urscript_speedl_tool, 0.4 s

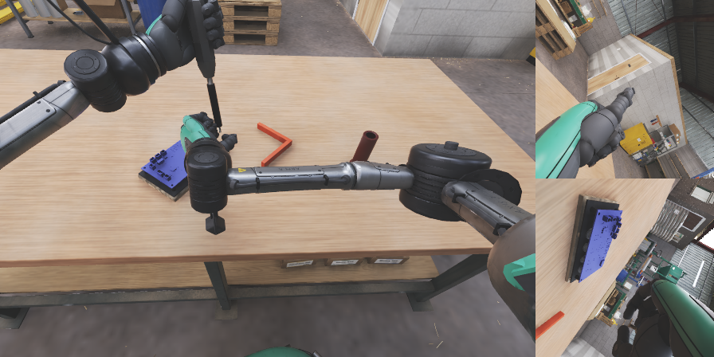R -78 339 409, 42 28 86, -91 17 39, 2, tips 18 34 106, 18 60 108, 7 43 69, -10 40 61, -22 40 55. L -47 121 440, 96 -23 14, 14 -2 -99, 0, tips 66 -95 79, 21 -42 79, 5 -38 75, -11 -36 72, -29 -45 75. Base. Head -18 42. Camera 517, 3 76 65, 100 -4 0

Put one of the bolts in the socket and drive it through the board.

speedl(in_tool([0.038, 0.029, -0.067, -0.03, 0.06, -0.03]), a=5) # right
rq_move(255) # right
set_thumb([0.001, 0.010, -0.003]) # right
set_index([0.003, -0.010, -0.005]) # right
set_middle([-0.002, -0.001, 0.002]) # right
set_ring([0.000, 0.000, 0.006]) # right
set_little([0.003, -0.001, 0.006]) # right
speedl(in_tool([0.032, -0.006, 0.003, 0.00, 0.00, 0.00]), a=5) # left
rq_move(254) # left
set_thumb([0.000, 0.000, 0.000]) # left
set_index([0.000, 0.000, 0.000]) # left
set_middle([0.000, 0.000, 0.000]) # left
set_ring([0.000, 0.000, 0.000]) # left
set_little([0.000, 0.000, 0.000]) # left
set_base([0.000, 0.000, 0.000])
set_head([0.00, 0.00])
